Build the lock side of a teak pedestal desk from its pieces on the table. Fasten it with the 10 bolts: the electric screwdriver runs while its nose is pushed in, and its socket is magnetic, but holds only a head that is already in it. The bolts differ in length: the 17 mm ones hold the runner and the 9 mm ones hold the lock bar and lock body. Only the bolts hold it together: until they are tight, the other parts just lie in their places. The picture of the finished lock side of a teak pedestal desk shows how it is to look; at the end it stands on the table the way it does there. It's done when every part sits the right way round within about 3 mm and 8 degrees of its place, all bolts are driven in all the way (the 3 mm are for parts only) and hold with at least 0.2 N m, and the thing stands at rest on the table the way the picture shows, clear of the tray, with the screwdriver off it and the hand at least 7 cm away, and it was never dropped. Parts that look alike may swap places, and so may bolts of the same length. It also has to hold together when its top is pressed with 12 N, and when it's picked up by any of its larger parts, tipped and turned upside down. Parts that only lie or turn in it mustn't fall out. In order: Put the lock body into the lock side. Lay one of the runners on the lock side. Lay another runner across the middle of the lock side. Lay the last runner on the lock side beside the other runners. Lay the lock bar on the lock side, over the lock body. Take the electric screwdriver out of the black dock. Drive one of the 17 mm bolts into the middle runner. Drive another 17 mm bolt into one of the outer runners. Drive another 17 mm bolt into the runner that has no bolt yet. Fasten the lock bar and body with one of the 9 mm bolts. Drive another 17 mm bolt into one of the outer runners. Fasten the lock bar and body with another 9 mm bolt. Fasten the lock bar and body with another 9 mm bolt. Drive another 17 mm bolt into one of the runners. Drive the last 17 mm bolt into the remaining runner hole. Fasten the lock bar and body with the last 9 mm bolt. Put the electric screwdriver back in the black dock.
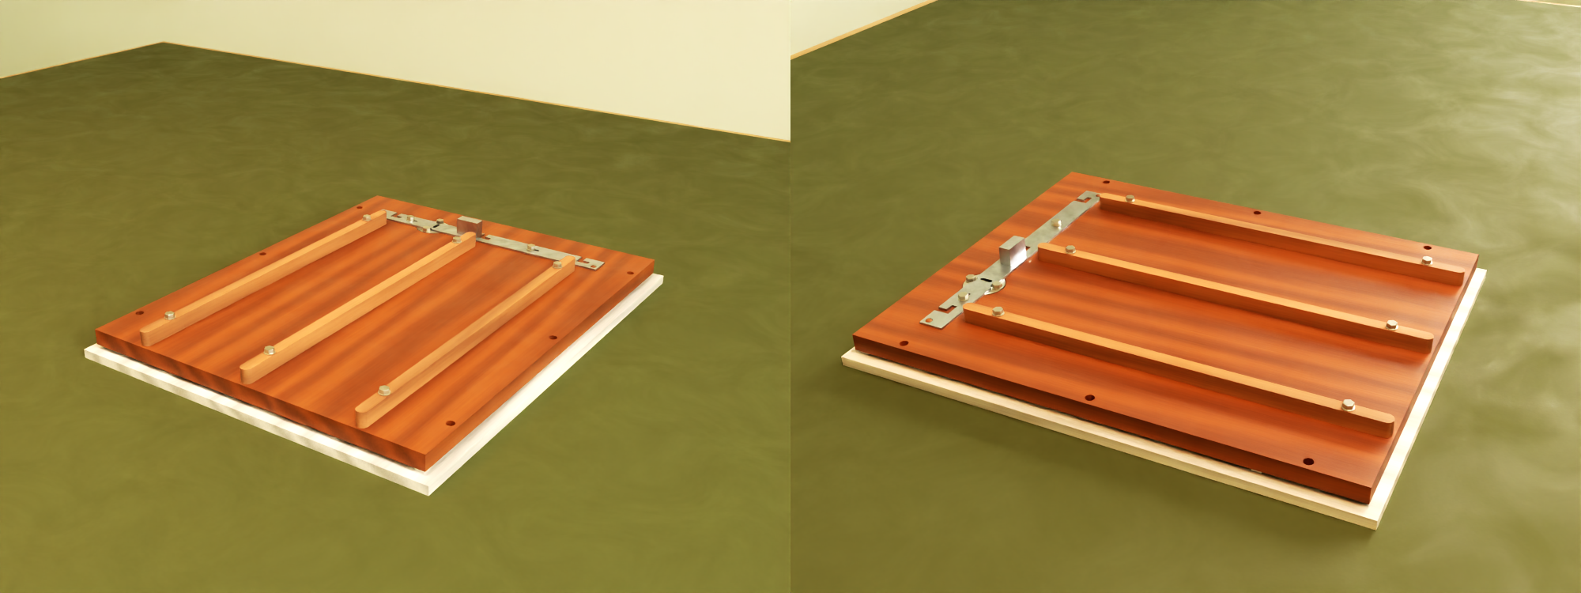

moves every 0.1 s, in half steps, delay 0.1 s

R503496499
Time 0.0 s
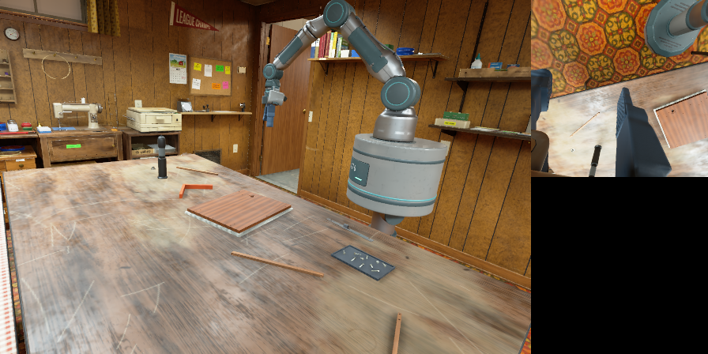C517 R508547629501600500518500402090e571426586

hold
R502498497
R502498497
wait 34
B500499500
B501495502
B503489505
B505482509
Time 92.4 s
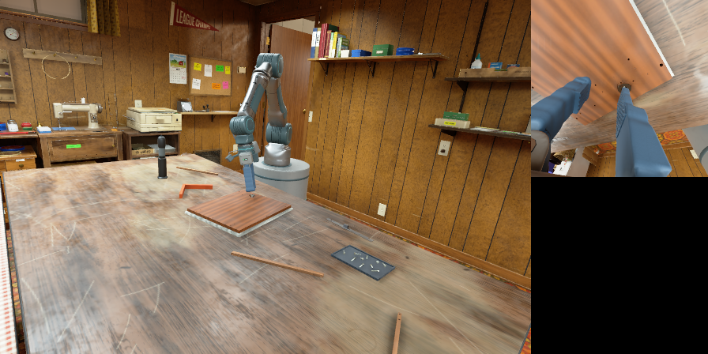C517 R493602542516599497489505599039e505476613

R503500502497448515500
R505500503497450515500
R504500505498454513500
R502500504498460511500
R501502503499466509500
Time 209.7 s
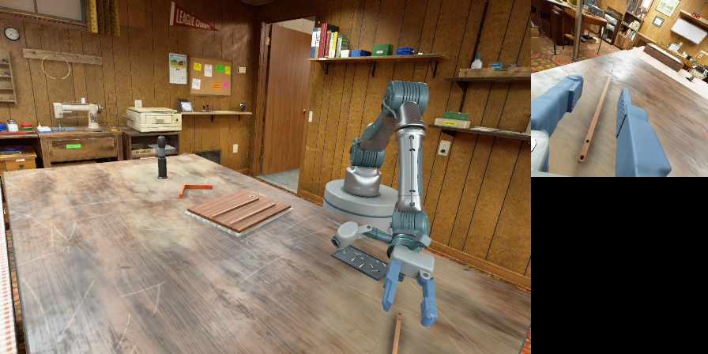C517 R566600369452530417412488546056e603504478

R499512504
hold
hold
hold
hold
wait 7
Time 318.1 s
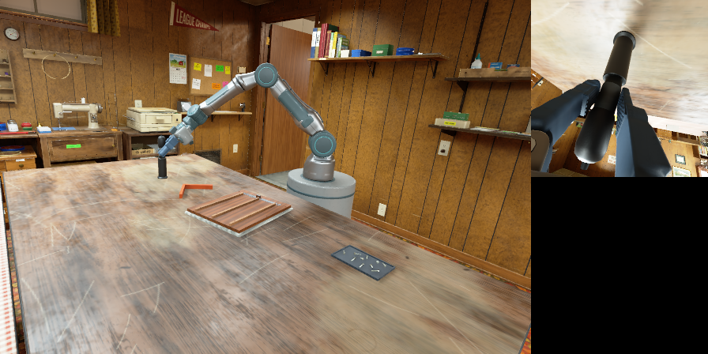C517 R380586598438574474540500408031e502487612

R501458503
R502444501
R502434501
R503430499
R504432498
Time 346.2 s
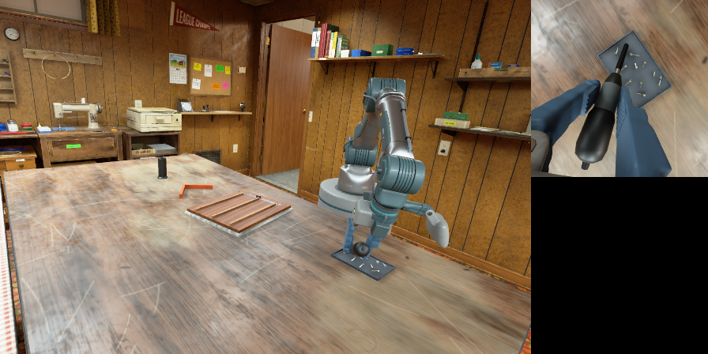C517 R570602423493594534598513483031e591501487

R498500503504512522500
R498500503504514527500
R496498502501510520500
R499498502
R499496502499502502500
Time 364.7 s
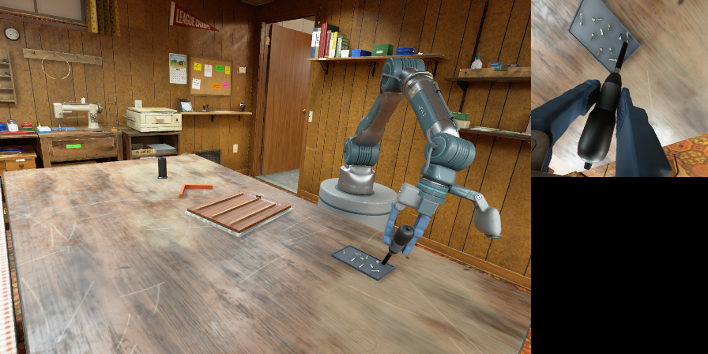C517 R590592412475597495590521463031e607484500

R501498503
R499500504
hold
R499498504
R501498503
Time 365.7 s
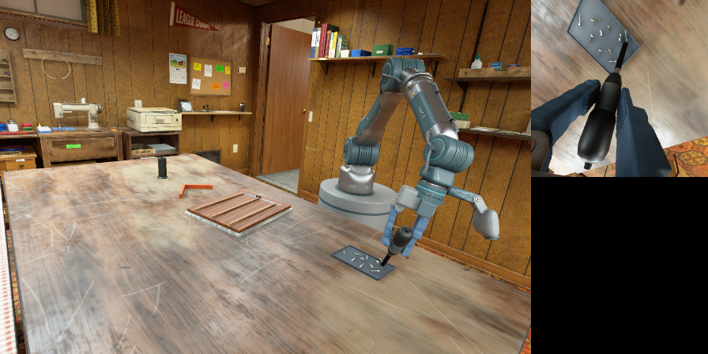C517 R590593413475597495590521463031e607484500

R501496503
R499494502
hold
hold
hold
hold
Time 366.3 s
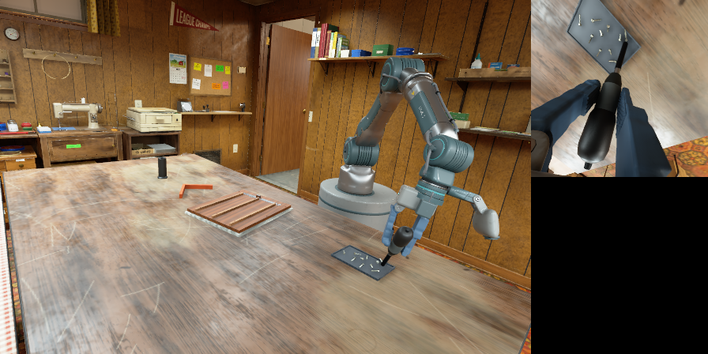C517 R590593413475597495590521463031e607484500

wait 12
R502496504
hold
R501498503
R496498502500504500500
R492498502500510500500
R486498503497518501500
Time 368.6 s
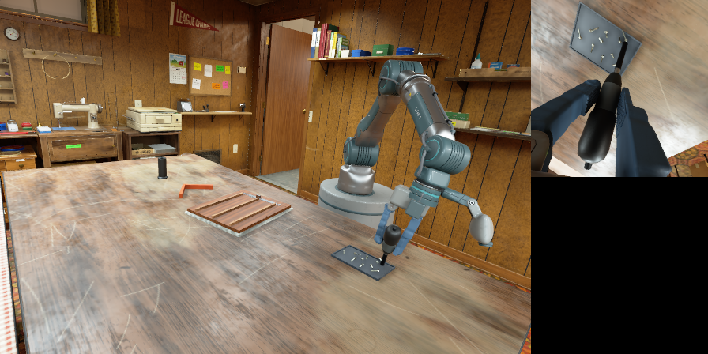C517 R584593414475597502576522439031e604487497

R475496512497532501500
R475496512499532502500
R477496513499532502500
R478498514499532502500
R480496515499532502500
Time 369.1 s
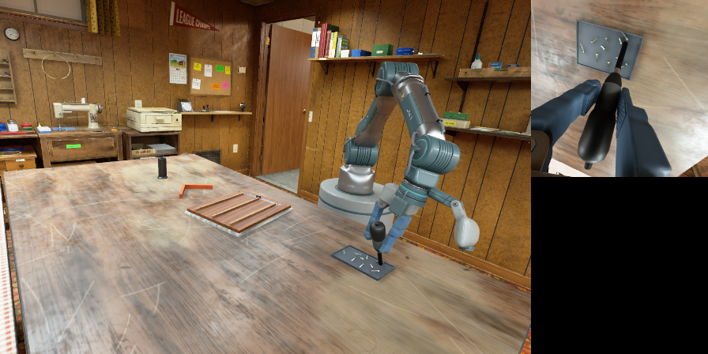C517 R578593417476597509556521420031e601488496

R479496517499534502500
R481496518499532502500
R482496519500532500500
R484498520500532500500
R485498519499528502500
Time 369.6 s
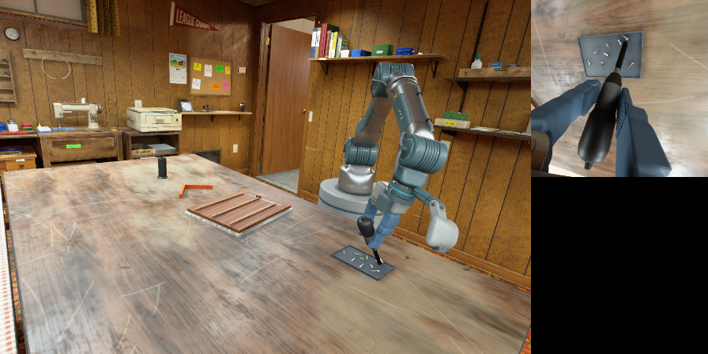C517 R573593421480597516530521407031e597489496

R491498513499516502500
hold
hold
hold
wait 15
R498494503500502500500
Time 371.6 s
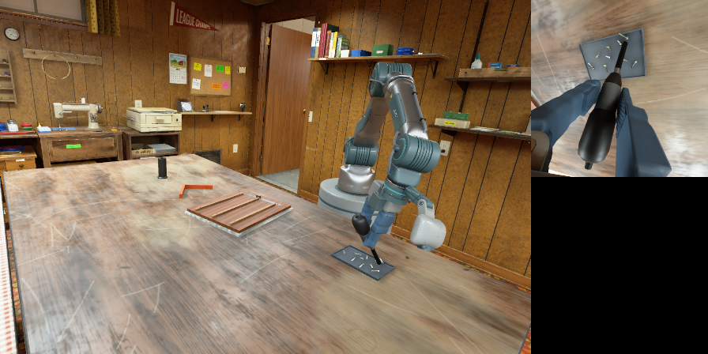C517 R572593422481597517523521405031e597489496

R492492504502504497500
R488492504503508492500
R484496506505512489500
R482500505507512486500
R483502503506512484500
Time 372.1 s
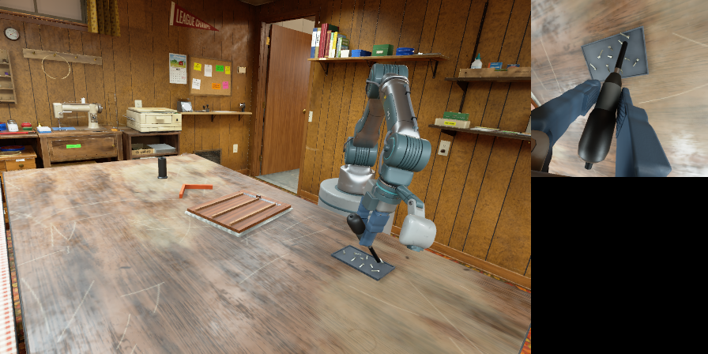C517 R569593423490597522518523404031e593491494

R483502503506512484500
R485502504504512486500
R484504506504510486500
R484506506504510486500
R484506506504510486500
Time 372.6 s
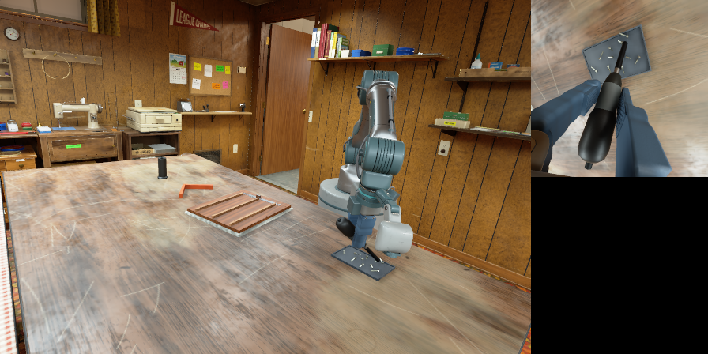C517 R564596423506596526511526404031e586496492

R487508506504508486500
R487508508504508486500
R487508508504508486500
R487508508503508488500
R489504505503506492500
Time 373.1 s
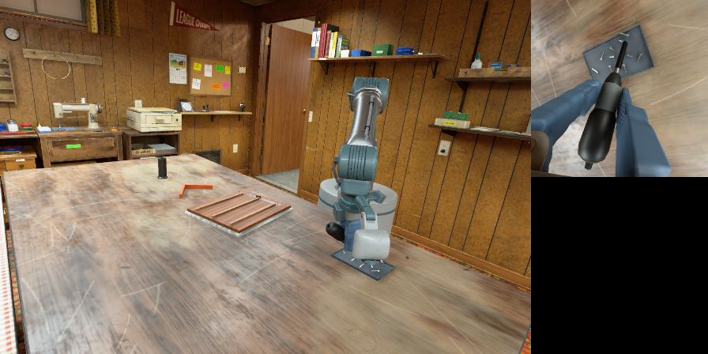C517 R561599425519594529507528404031e579502489

R494502506501504496500
R498496503
R501496503500500500500
hold
hold
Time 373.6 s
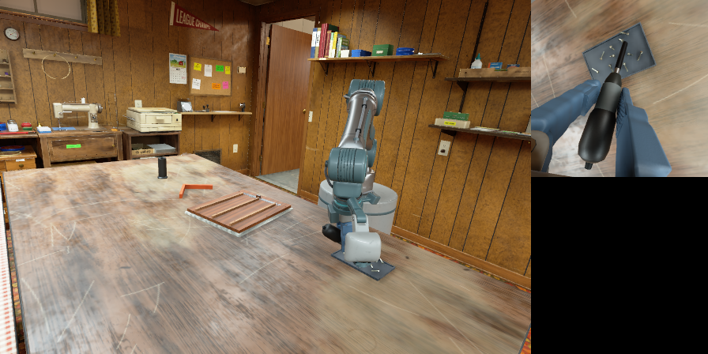C517 R560599425521593529507528404031e578503489

hold
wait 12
R501494503
R498480506499500502500
R498464511498502506500
R489452524497510515500
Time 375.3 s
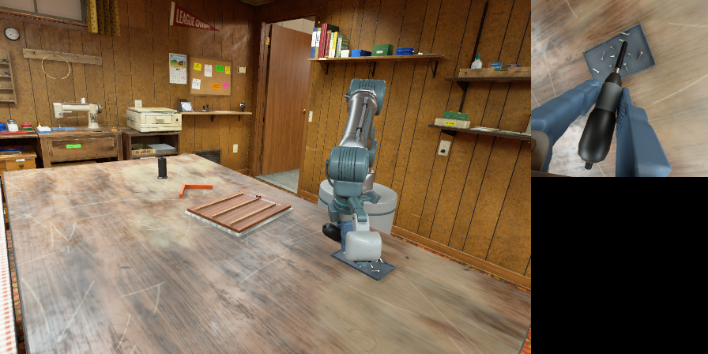C517 R560596425519594528505528404031e578500491

R479450542499516523500
R472454556497520529500
R473462562497522534500
R475474558498522532500
R477484549498518528500
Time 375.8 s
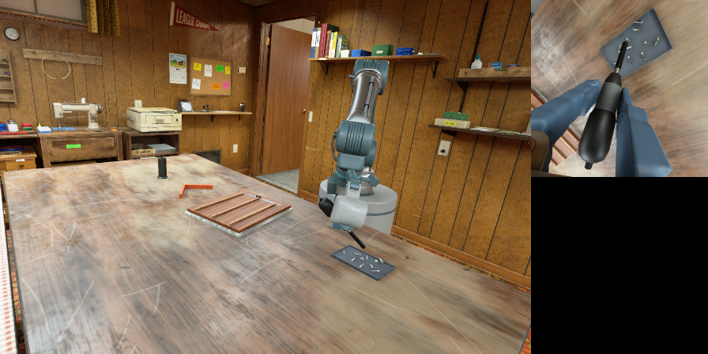C517 R554587439498597523480523405031e584484504

R481500535500514522500
R490512522502508516500
R496516509502504508500
R499512504
R501504503
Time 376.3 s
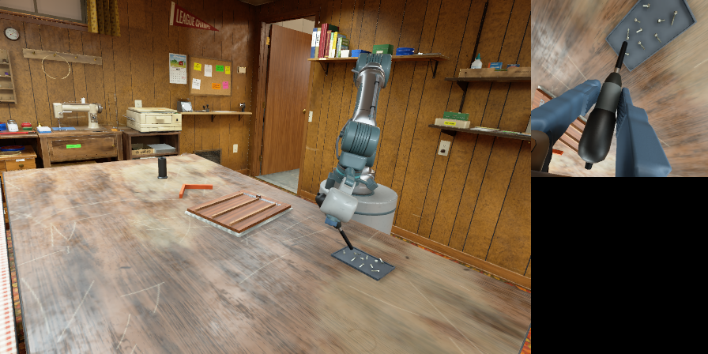C517 R552590443491597524473521406031e585482506

hold
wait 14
R502496501
R504496501
R507498500
R509500501
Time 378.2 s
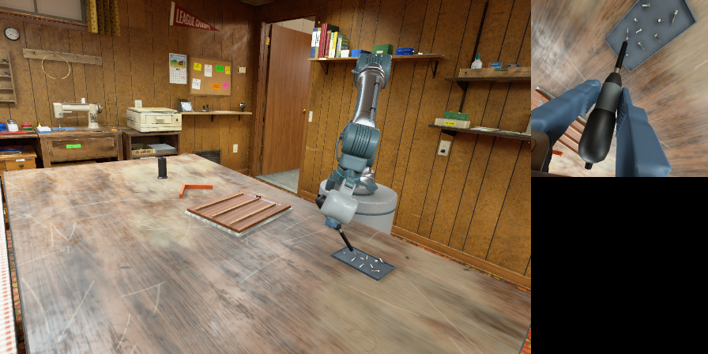C517 R552591442491597524473521406031e586482506

R509500501
R506500502
R503500502
R503502502
R503502502
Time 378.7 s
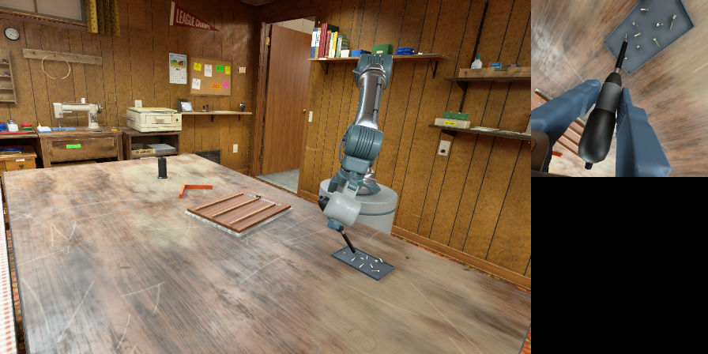C517 R554592442491597524473521406031e586482505

R503500502
R501498503
hold
hold
hold
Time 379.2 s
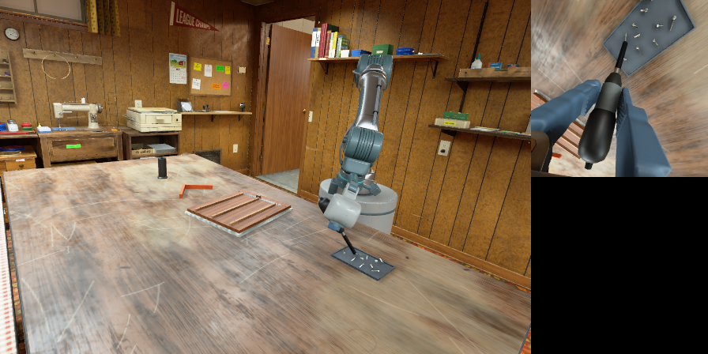C517 R554593442491597524473521406031e586483505

hold
hold
hold
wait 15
R501496498500496500500
R501496496500490500500
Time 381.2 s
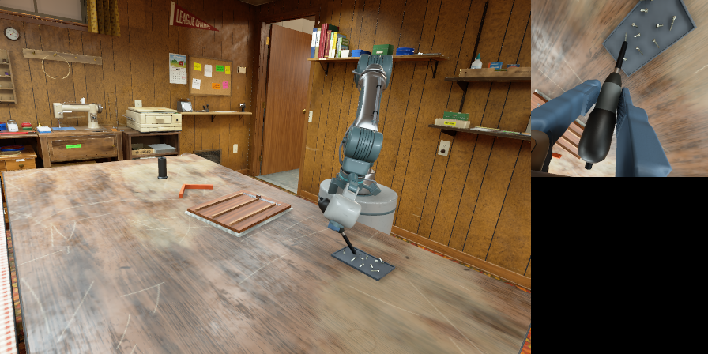C517 R554593442491597524474521406031e586483505

R502498489502484501500
R503498488499480502500
R505498482499474502500
R506498480499472502500
R507496478499470502500
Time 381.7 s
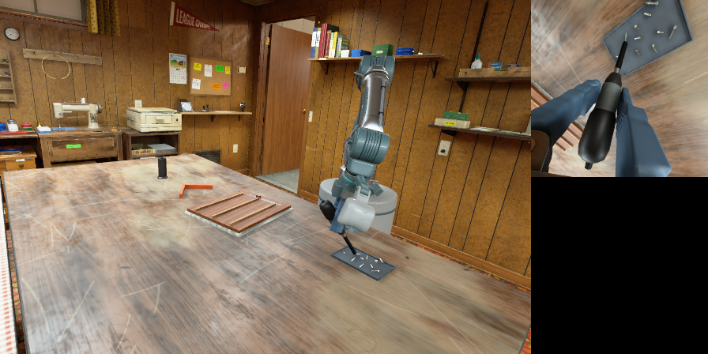C517 R555593438487596523493522403031e588484503

R509496479499470502500
R509496482497470501500
R512496482499470502500
R512496482499470502500
R514498483499468502500
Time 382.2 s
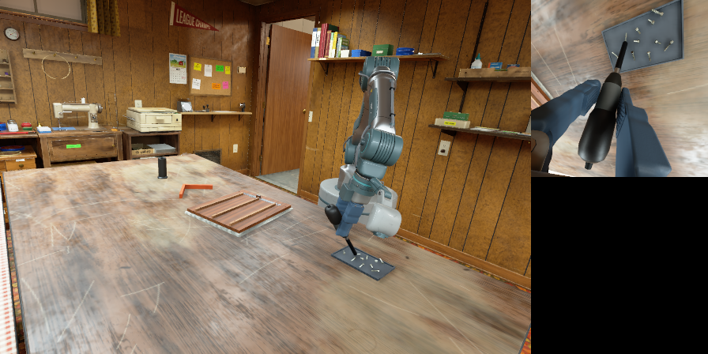C517 R558593432481596518519522404031e591484502

R514498483498468499500
R516496484498470499500
R517496485499470502500
R518496488499470502500
R519496489497470501500
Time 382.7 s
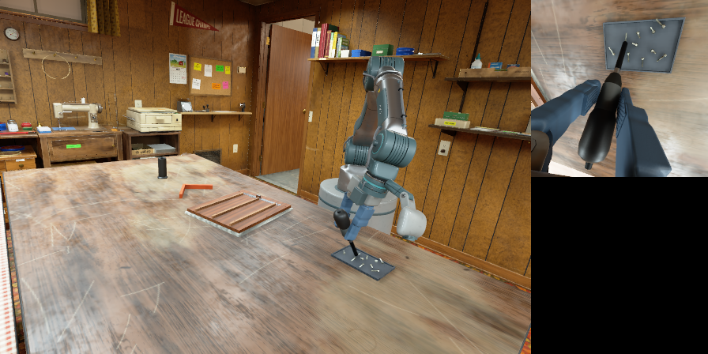C517 R562593427476596511547522415031e594484502

R517496489498474499500
R511496495498484499500
hold
R499496502499500502500
hold
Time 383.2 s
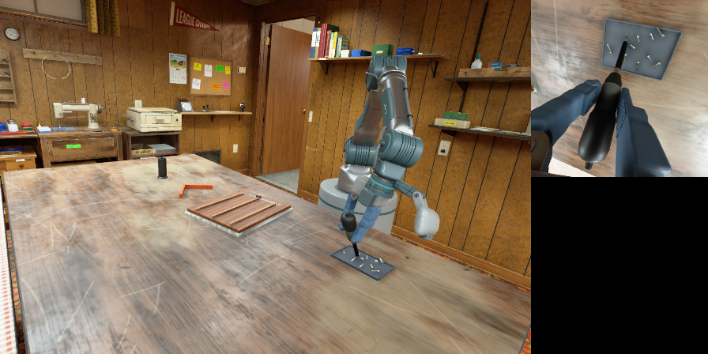C517 R564593426476597509556521420031e595483502

hold
hold
hold
hold
hold
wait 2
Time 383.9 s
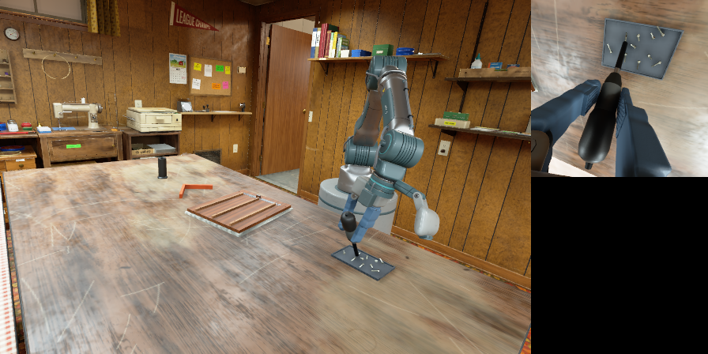C517 R564593426476597509555521420031e595483502

hold
hold
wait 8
R498496499501500498500
R495496497508500496500
R492500494512502493500
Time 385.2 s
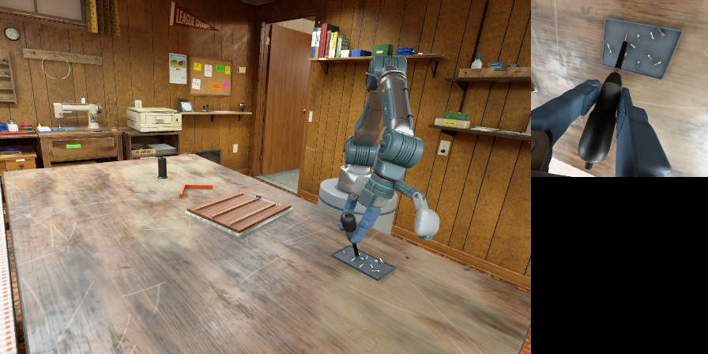C517 R563593425477597511556522420031e594485501

R492506494516502491500
R493508493515502488500
R493510493516500487500
R491510492514500486500
R491512492513500487500
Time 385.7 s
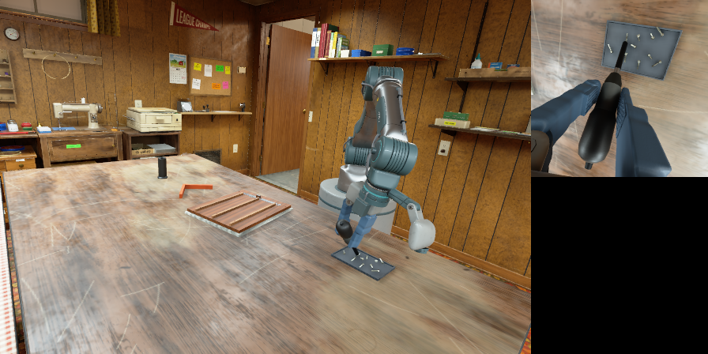C517 R561596423487596524557527423031e589494492

R492512494513500487500
R493512496513500487500
R492510497512500486500
R494508498508500488500
R497502501504500493500
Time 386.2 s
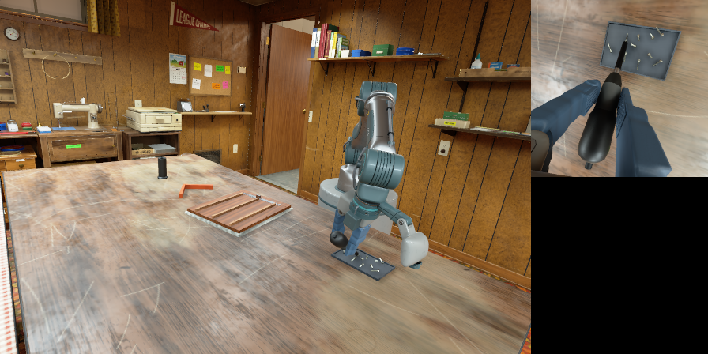C517 R559600421499594535561528426031e584505485

hold
hold
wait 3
R501498503
R502500504
R502502504
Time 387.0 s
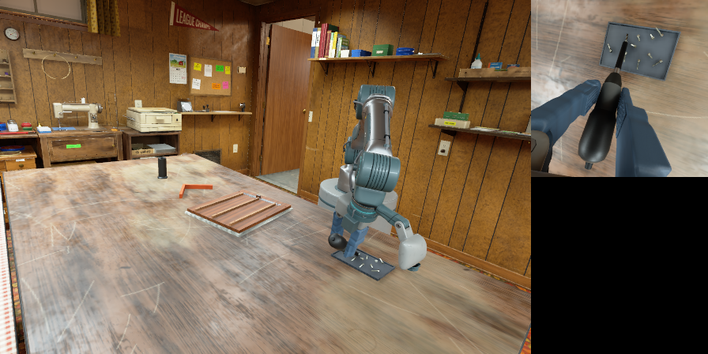C517 R559600421499594535561528426031e584506485

R502500504
R502500504
hold
R502498501
R501498503
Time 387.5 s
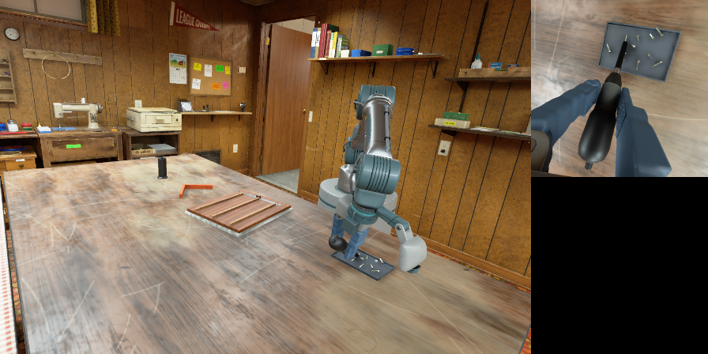C517 R560601421499594535561528426031e584506485

hold
R501496503
R499496502
hold
hold
hold
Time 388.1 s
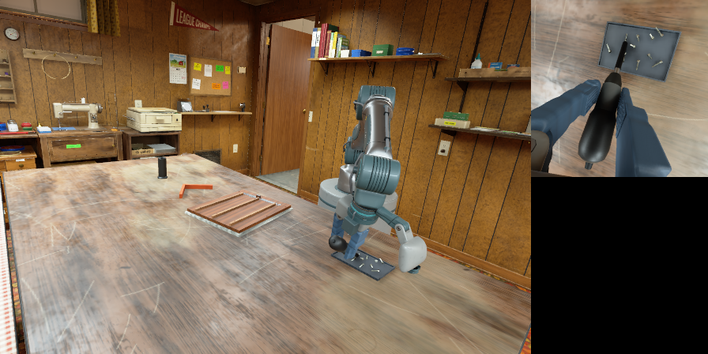C517 R560601421500594535561528426031e584507484

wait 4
R501496503
R503496507
R504496508
R506496509
R506496509
R508496510
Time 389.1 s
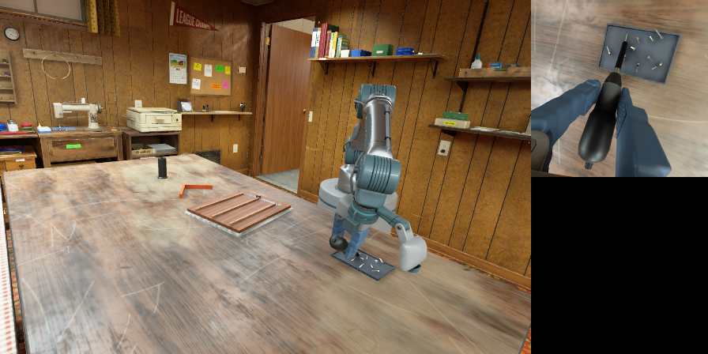C517 R561601423499594535561528426031e584505485

R508496510
R506496509
R506496509
R504496508
hold
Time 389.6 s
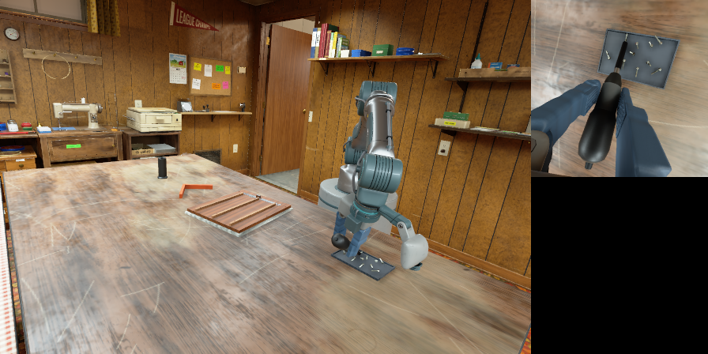C517 R562601424499594535561528426031e585503486

hold
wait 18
R498496506500504500500
R494496508500508500500
R492496512500510500500
R492496512500510500500
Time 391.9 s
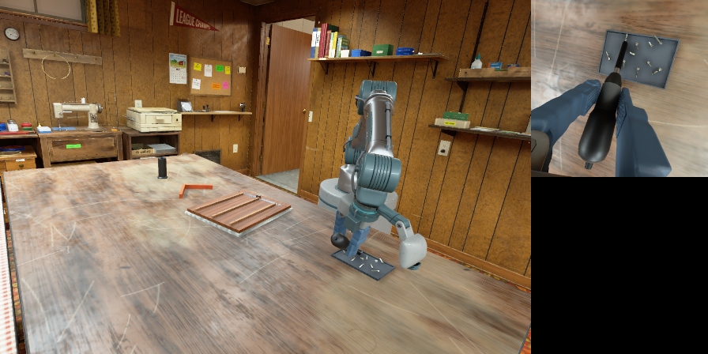C517 R561601425501594535558528424031e584503487

R492498512500512500500
R491498511500512500500
R493498510500508500500
hold
hold
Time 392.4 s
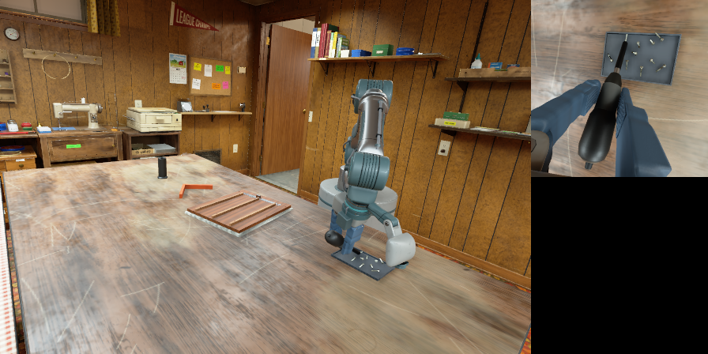C517 R559601427504594535552528419031e583502488

R501496503
hold
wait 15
R502496504
R502494504
hold
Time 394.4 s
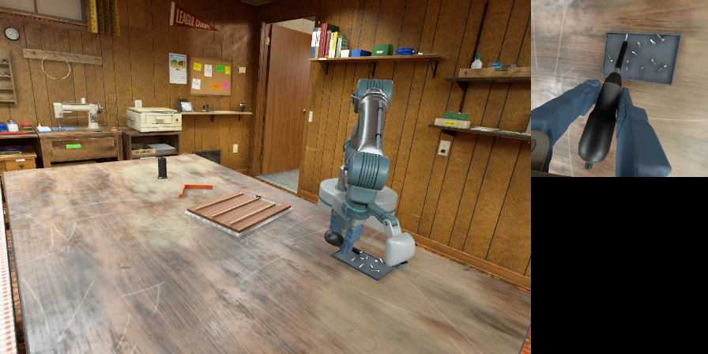C517 R559601427503594534552528419031e583502488

hold
R502494504501502498500
R501496503502502497500
R501498503503500495500
R501500503506500494500
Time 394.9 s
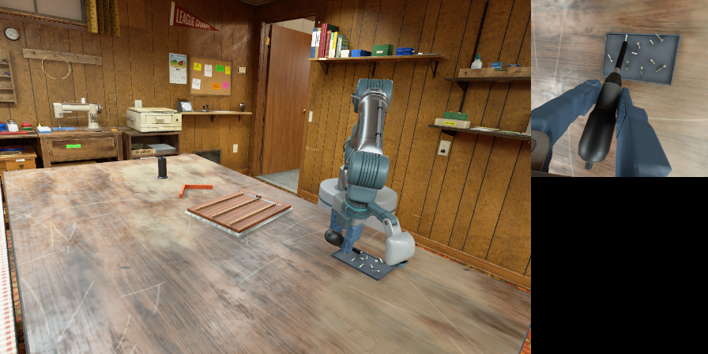C517 R559601427505593536552528419031e582503488

R501500503506500494500
R501500503506500494500
R499502504504500493500
R499502504504500493500
R499500502503500495500
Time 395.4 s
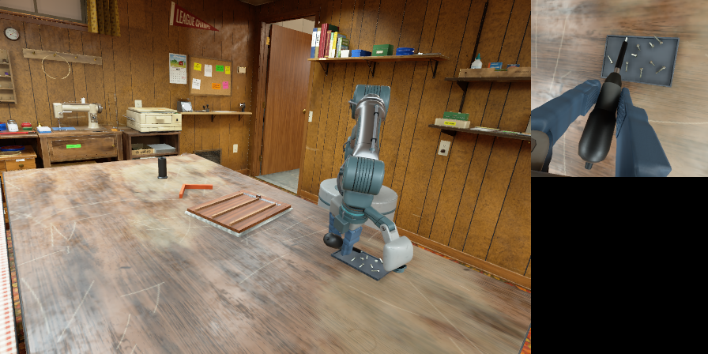C517 R559602426510591540554529421031e580507485

R501498503504500498500
R502496504
hold
hold
hold
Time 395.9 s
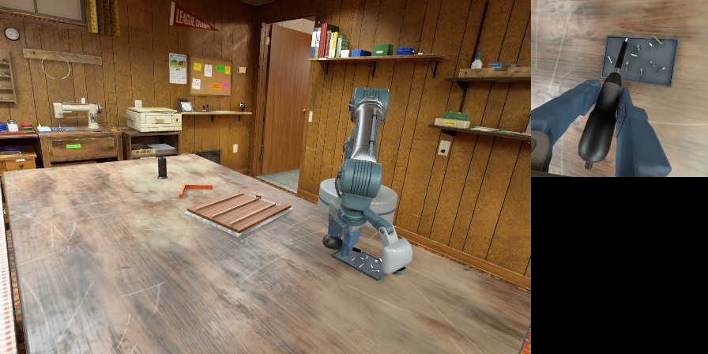C517 R559602426510591541554529421031e580508485

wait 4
R501494503
R497492501
R496492499
R494492498
R493492496
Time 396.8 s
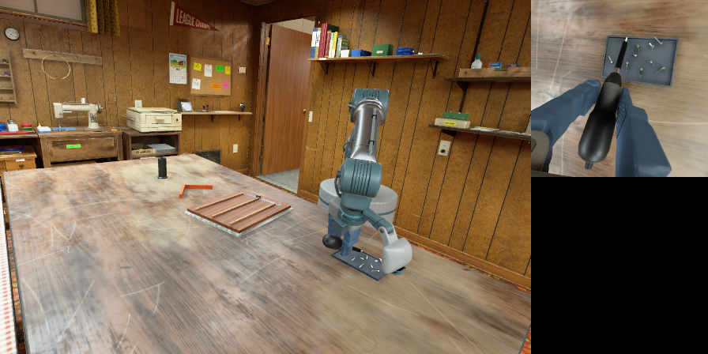C517 R559602426511590541554529421031e580509484

R494492494
R497492493
R500492493
R502492494
hold
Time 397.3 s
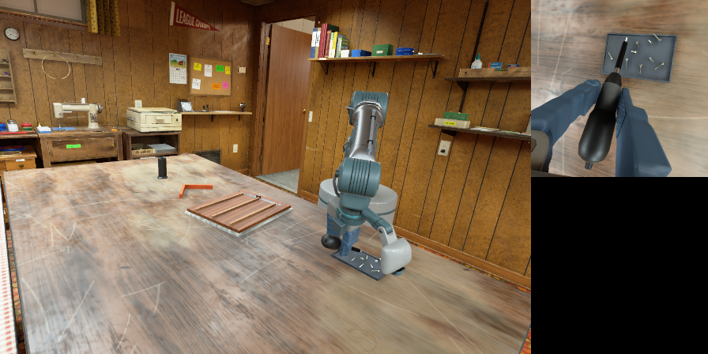C517 R558601423511590541554529421031e579512483

R502494501
hold
hold
hold
hold
hold
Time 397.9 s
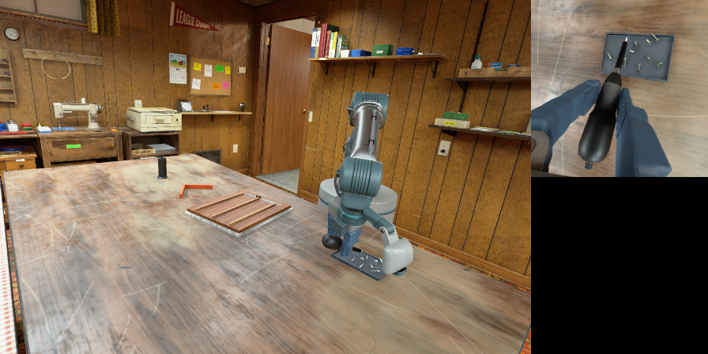C517 R558601423511590541554529421031e579512483

hold
hold
hold
hold
hold
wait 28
